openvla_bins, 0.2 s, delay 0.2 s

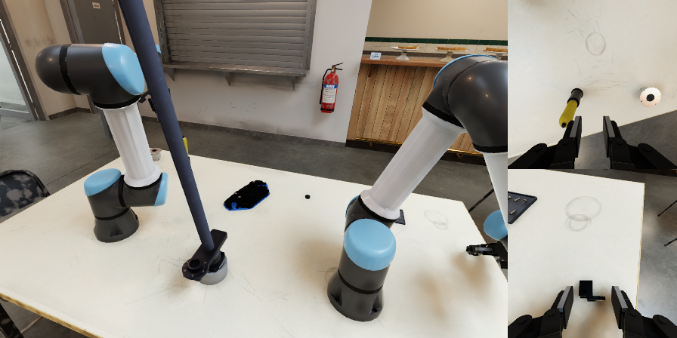R 743 265 879, 3 28 96, 100 3 -4, 46. L -417 -236 1215, -1 87 49, -79 -30 53, 26. Camera 682, 1 -88 -48

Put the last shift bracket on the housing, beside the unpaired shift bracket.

128 129 130 128 128 128 138 128 128 128 128 128 128 78
